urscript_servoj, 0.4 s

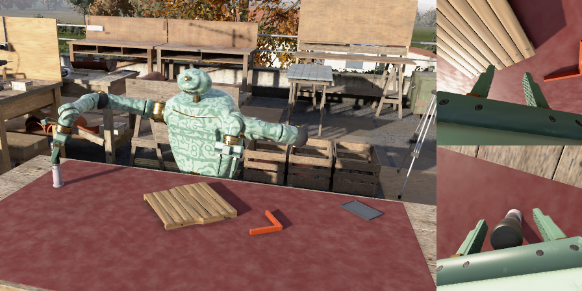R joints 130 49 -111 74 -125 97 -140, 683 -426 148, 27 -26 -93, -71 -71 -1, 80. L joints 126 79 -87 131 126 -111 98, 477 333 167, 34 0 -94, -16 99 -6, 50. Torso joints 149. Base. Camera 1845 1042 826, -83 -45 -33, -49 87 3
servoj([2.2679, 0.8470, -1.9367, 1.2916, -2.1880, 1.7000, -2.4390]) # right
rq_move(69) # right
servoj([2.2030, 1.3760, -1.5224, 2.2827, 2.1985, -1.9304, 1.7026]) # left
rq_move(140) # left
set_torso([0.149])
set_base([0.000, 0.000, 0.0000])

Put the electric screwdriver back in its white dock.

servoj([2.3396, 0.8559, -1.9480, 1.3502, -2.1949, 1.7724, -2.4427]) # right
